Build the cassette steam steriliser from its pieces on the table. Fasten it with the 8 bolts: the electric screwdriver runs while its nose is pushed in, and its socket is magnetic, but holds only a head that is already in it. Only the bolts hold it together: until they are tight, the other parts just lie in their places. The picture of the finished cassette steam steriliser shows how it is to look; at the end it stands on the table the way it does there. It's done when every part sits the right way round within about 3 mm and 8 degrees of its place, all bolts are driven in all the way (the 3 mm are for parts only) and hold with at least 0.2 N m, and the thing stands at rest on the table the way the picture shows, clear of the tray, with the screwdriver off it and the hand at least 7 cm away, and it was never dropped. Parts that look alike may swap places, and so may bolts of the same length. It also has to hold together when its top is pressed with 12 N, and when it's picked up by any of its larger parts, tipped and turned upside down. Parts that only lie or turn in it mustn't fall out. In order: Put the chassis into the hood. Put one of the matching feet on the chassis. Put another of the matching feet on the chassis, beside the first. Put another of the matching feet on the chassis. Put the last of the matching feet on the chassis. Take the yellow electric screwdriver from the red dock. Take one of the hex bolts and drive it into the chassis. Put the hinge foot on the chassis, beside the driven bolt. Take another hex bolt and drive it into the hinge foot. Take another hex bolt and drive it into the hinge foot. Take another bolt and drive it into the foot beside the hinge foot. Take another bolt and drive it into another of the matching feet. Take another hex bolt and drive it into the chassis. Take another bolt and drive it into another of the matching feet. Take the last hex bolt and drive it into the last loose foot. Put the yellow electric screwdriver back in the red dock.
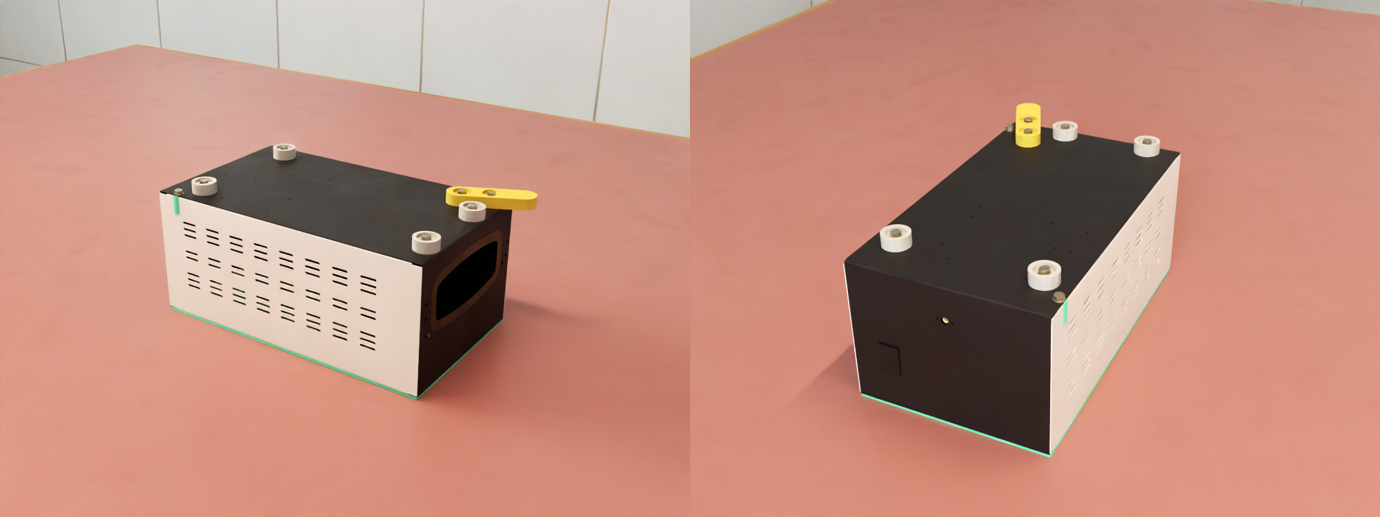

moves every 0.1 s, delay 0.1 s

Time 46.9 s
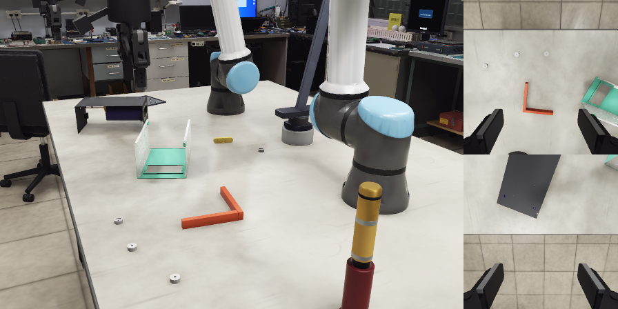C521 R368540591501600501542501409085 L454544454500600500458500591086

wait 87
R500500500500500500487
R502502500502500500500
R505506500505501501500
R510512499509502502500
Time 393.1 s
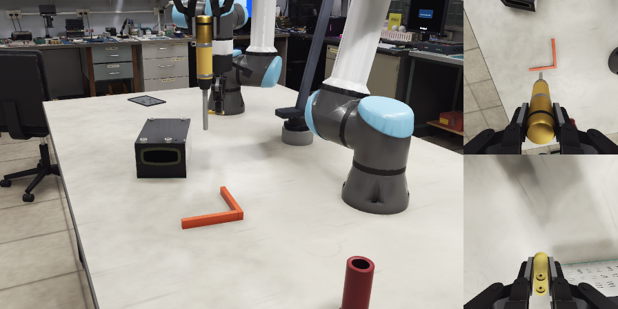C521 R490584564499600501487501401017 L486520458500600500598500520030

R484472458500521500500
R483476455500522500500
R482482453500523500500
R481490452499524500500
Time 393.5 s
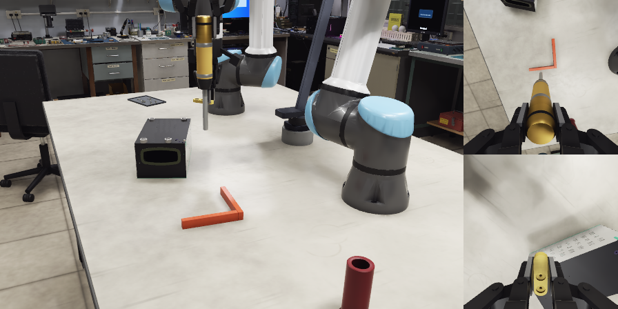C521 R484573548499600502460501408017 L486520458500600500598500520030

R482498453499524500500
R482505452499525500500
R483512455499523500500
R484519459499521500500
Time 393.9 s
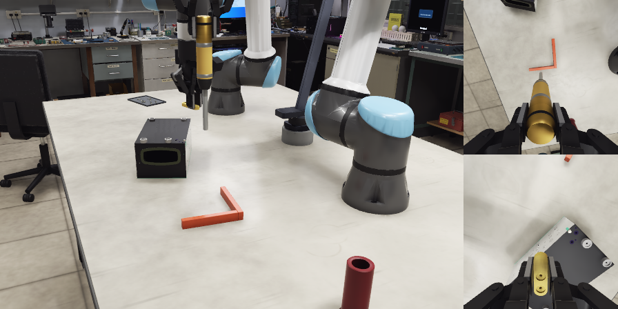C521 R475572525500600502426501433017 L486520458500600500598500520030

R486523464499518500500
R490524473498513500500
R493523481499509500500
R496518490499505500500
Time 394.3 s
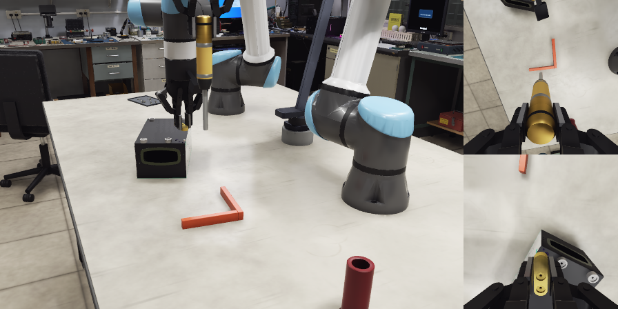C521 R469581510500600501412501452017 L486520458500600500598500520030

R498514496499502501500
R500509499
R500505500
R500502500
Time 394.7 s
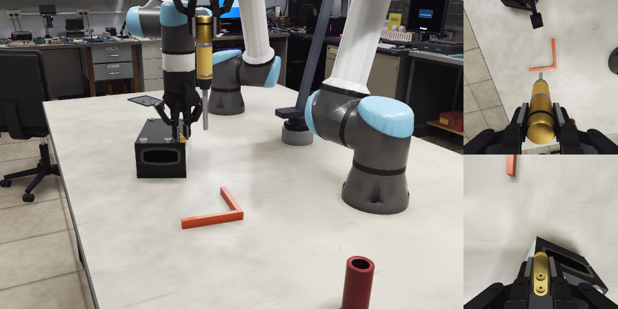C521 R468587508500600501411500455017 L486520458500600500598500520030

hold
hold
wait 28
R500501501
R500502501
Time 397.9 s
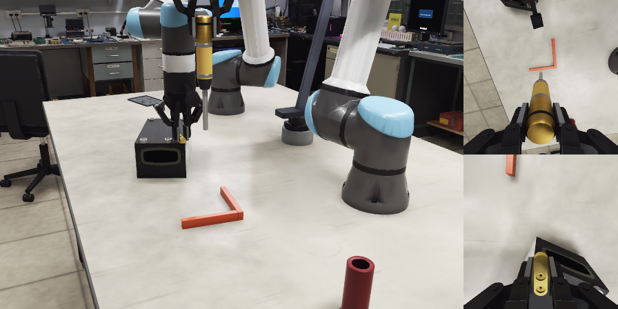C521 R468587508499600501411500455017 L486520458500600500598500520030

R500503500
R500503500
R500503500
hold
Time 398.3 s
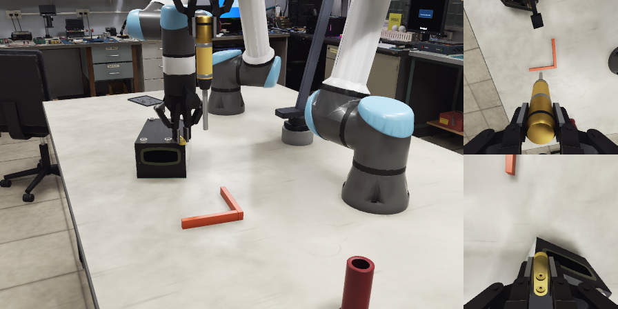C521 R468588509500600501411500455017 L486520458500600500598500520030

hold
R500501500
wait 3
R500500500500500500514
R500500500500500500508
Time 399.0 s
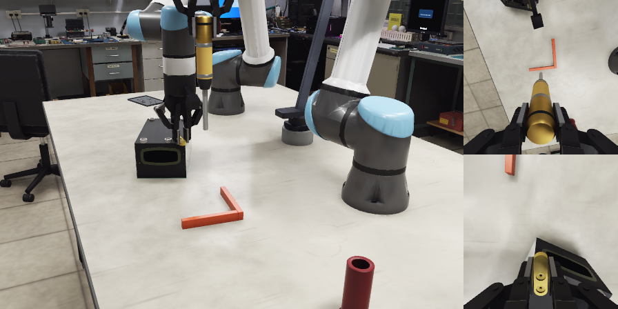C521 R468589509499600501411500455017 L486520458500600500598500520030

hold
hold
R500500500
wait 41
R500497500
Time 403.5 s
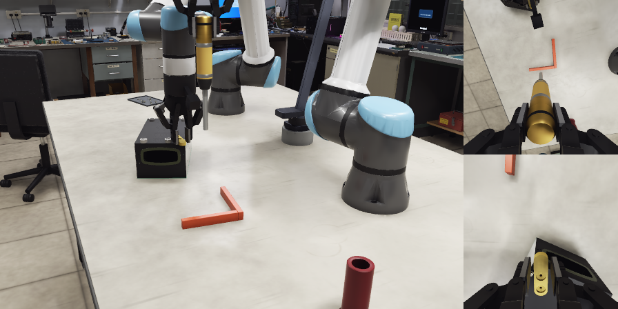C521 R468589509499600501411500455025 L486520458500600500598500520030

R500493501
R499488504500498500500
R497485509500496500484
R495481518501492499500
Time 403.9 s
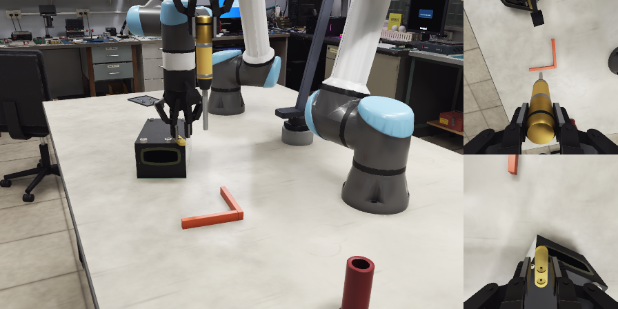C521 R468585510499600500412500453023 L486520458500600500598500520030

R492480527501488499500
R490481537501484499500
R488483544501480499500
R487485548501478498500
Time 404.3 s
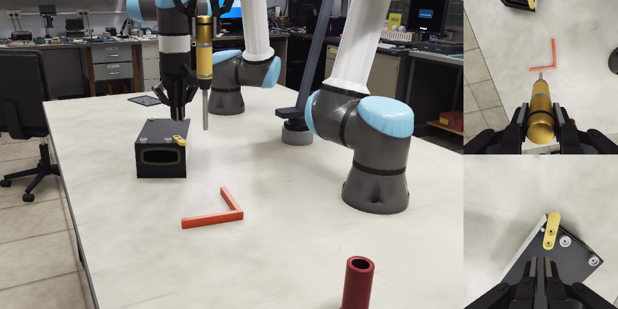C521 R465577523501600501423501436008 L486520458500600500598500520030

R486488550501478498500
R486490550501478498500
R486491551500477498500
R486493551500477498500
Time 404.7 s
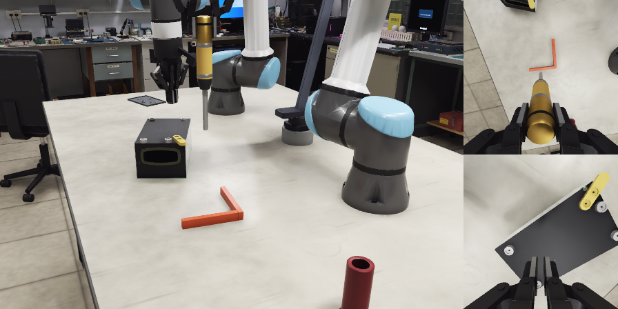C521 R459572544504600502448503415007 L486520458500600500598500520030

R485494552500477498500
R485495552500477498500
R485495551499477498500
R485497553499477498500
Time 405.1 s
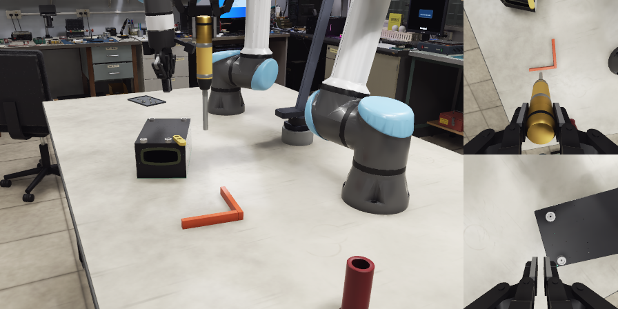C521 R452569567507600501481503402007 L486520458500600500598500520030

R485498552498477498500
R485500552498477498500
R485501552498477499500
R486502553498477499500
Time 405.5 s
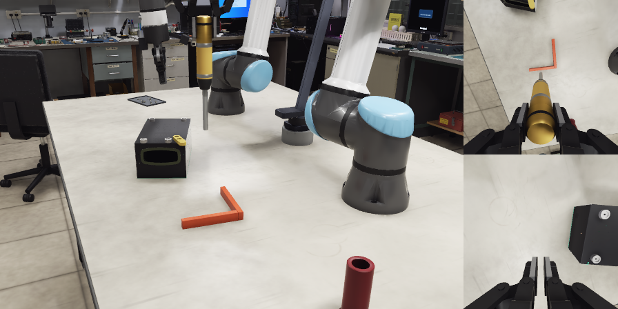C521 R447569587510600499511498401007 L486520458500600500598500520030

R486503552497477499500
R486504552497477499500
R486505552496477500500
R485507551496477500500
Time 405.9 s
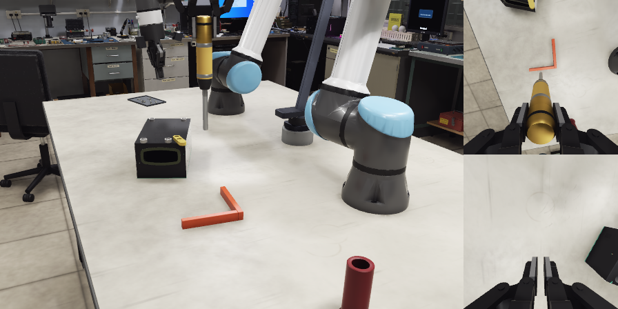C521 R440570612513599497547491412007 L486520458500600500598500520030

R485509552496477501500
R486510551496478501500
R486511551496478501500
R485512550496478502500
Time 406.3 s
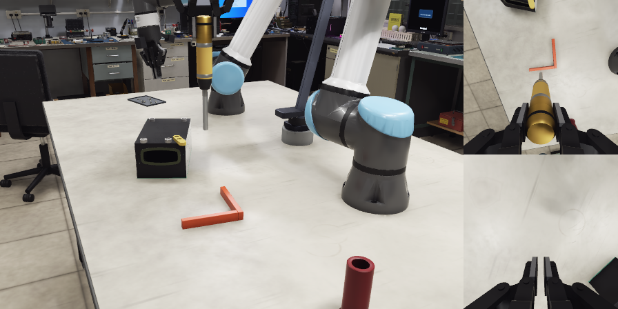C521 R434574634514599492574484434007 L486520458500600500598500520030

R485513551495478502500
R485515551495478503500
R486516550495478503500
R486517550496478504500
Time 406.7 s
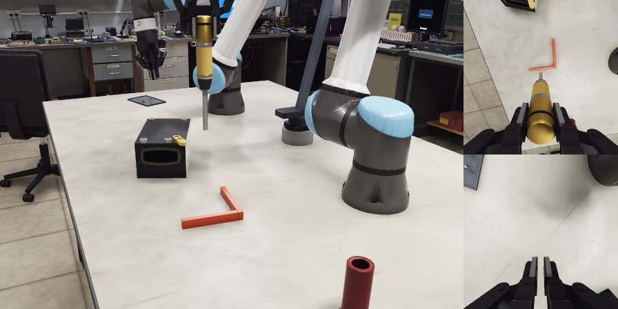C521 R429579653515598488590482460008 L486520458500600500598500520030

R485518550496479504500
R486519549495479505500
R487520548495480505500
R487522548496480506500
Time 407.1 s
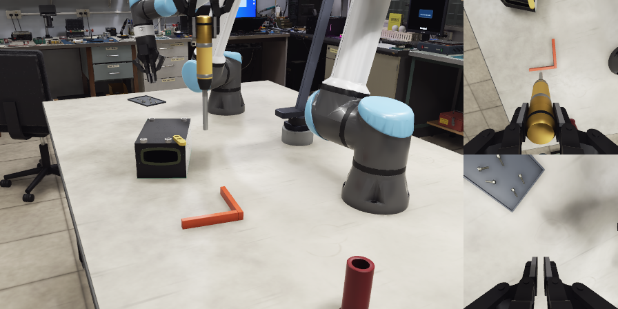C521 R422588676513597482599486496007 L486520458500600500598500520030

R486524547497480506500
R487525544497481506500
R490525538497484505500
R492524530498488504500
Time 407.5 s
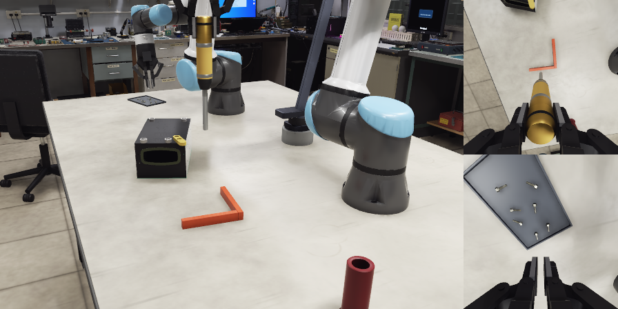C521 R417598695511597478597494525007 L486520458500600500598500520030

R493523521499492503500
R495520512500495503500
R497516506
R498510502
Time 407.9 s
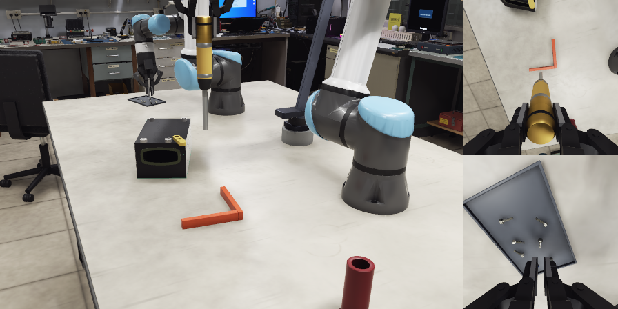C521 R415607702510597477593499536008 L486520458500600500598500520030

R500507501500500500500
hold
R500501500
hold
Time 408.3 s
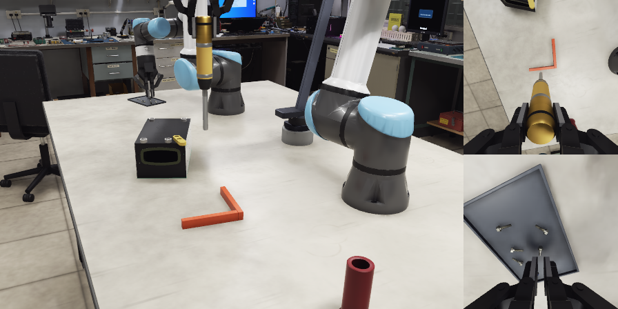C521 R415610703510597477593499536007 L486520458500600500598500520030

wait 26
R500501500
R500502500
R500504500
R500505500
